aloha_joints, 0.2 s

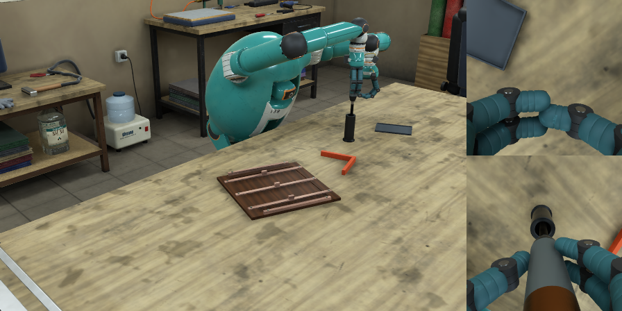R joints 140 37 -78 88 -69 95 -52, 462 48 215, 3 -3 -100, 71 -70 4, 20, tips 0 -19 145, 12 17 146, -12 20 147. L joints 94 83 -45 130 -78 99 -59, 401 230 121, 0 0 -100, -66 -75 0, 0, tips 0 5 129, 12 -4 130, -12 -4 131. Torso joints 344. Base. Camera 1564 -1631 813, -67 62 -41, 69 73 -1
[1.647, 1.443, -0.785, 2.268, -1.365, 1.733, -1.032, 0.00, 0.000, 0.005, 0.129, 0.012, -0.004, 0.130, -0.012, -0.004, 0.131, 2.448, 0.640, -1.365, 1.539, -1.206, 1.660, -0.913, 0.16, 0.000, -0.019, 0.145, 0.012, 0.017, 0.146, -0.012, 0.020, 0.147, 0.344, 0.000, 0.000, 0.000]

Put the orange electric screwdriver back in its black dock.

[1.647, 1.443, -0.785, 2.269, -1.365, 1.733, -1.031, 0.00, 0.000, 0.004, 0.128, 0.012, -0.003, 0.130, -0.012, -0.003, 0.130, 2.399, 0.641, -1.384, 1.591, -1.249, 1.611, -0.885, 0.04, 0.000, -0.003, 0.138, 0.012, 0.005, 0.142, -0.012, 0.003, 0.140, 0.344, 0.000, 0.000, 0.000]
